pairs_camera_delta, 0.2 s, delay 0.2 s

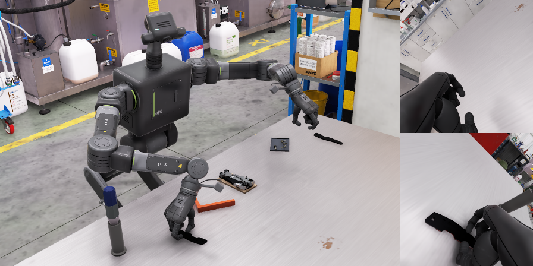R -52 328 1567, 5 90 44, -63 37 -68, 9, tips 18 30 107, 19 62 108, 7 45 63, -10 43 56, -22 42 51. L 407 -18 1912, 5 90 43, -71 -27 65, 20, tips 17 -23 106, 17 -71 108, 7 -44 74, -10 -40 66, -21 -39 59. Base. Camera 973, -5 -90 -44

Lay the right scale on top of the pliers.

R: position x=+0 y=-25 z=-3 rotation rx=+2.3 ry=+0.8 rz=-2.0 grip=-9 thumb thumb_x=+0 thumb_y=+8 thumb_z=-4 index index_x=+1 index_y=-10 index_z=-5 middle middle_x=+0 middle_y=+0 middle_z=+0 ring ring_x=+0 ring_y=+0 ring_z=+0 little little_x=+0 little_y=+0 little_z=+1 | L: position x=-12 y=+4 z=-17 rotation rx=-5.2 ry=+5.6 rz=+2.6 grip=+1 thumb thumb_x=+0 thumb_y=+1 thumb_z=+0 index index_x=+0 index_y=+0 index_z=+0 middle middle_x=+0 middle_y=+0 middle_z=+0 ring ring_x=+0 ring_y=-1 ring_z=-1 little little_x=+0 little_y=+0 little_z=+0 | base forward=+0 left=+0 turn_left=+0.0
